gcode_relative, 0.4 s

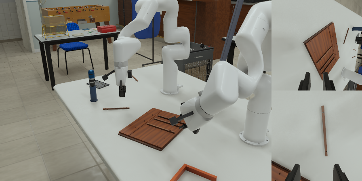R 450 -239 127, 0 0 -100, -51 -86 0, 56. L 450 296 190, 0 -71 -71, 0 -71 71, 22. Camera 1018 978 688, -44 -81 -39, -88 48 -3

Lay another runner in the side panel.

T1 G91 G1 X17.6 Y-37.2 Z-52.3 A-0.2 B0.2 C3.4 S56.0
T2 G91 G1 X0.0 Y-0.1 Z0.0
